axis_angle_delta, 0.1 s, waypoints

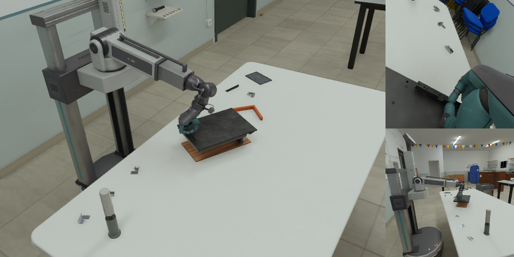R 597 -89 99, 5 5 -100, -63 -77 -7, 0, tips 18 40 103, 20 53 102, 6 33 76, -8 29 69, -17 31 61. Base. Camera 1444 -1207 1103, -49 66 -57, 82 57 -4

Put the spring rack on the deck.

position: 0.0 0.0 -0.4; rotation: 0.11 0.15 -0.98 0.8; thumb: 0.0 0.2 -0.1; index: 0.1 -0.2 -0.1; middle: 0.0 -0.1 0.0; ring: 0.0 0.0 -0.1; little: 0.1 0.0 0.1
